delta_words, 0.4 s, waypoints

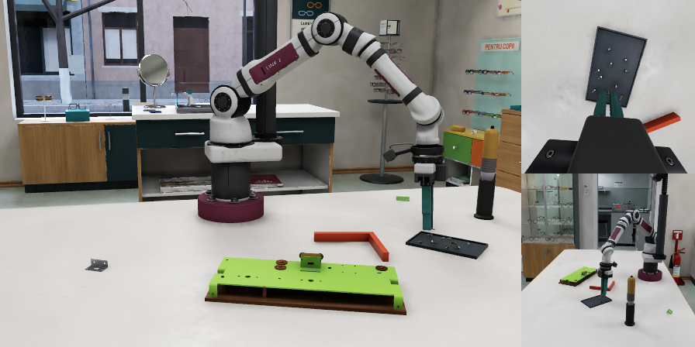R 370 345 1129, 6 100 -5, -48 -2 -88, 6. Camera 385, 0 20 98, 100 -1 0

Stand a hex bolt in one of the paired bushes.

R left 81 up 26 near 67 tipnear 9 ccw 16 tipleft 17 close 6
